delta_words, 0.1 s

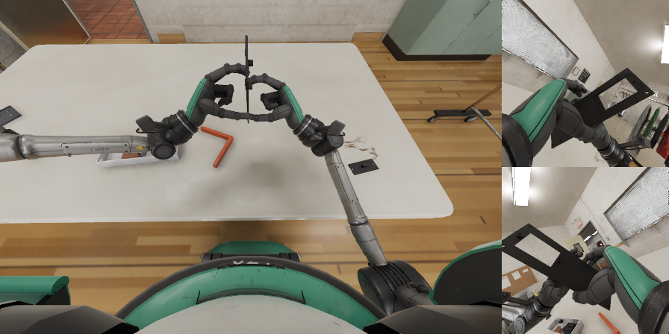R -1 276 342, -100 -1 0, 1 -50 86, 65, tips 15 7 124, 23 87 125, 6 87 125, -10 43 56, -22 42 51. L -15 246 325, 100 0 3, 2 49 -87, 85, tips 15 3 124, 23 -97 125, 6 -96 126, -9 -40 66, -22 -39 60. Base. Head 0 52. Camera 492, 0 87 49, 100 0 0

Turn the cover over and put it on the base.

R right 0 close 15t501522498i499489500m500490499r500500500l500500500 L close 18t500489500i500512500m500510500r500500500l500500499 B500500500 E501500
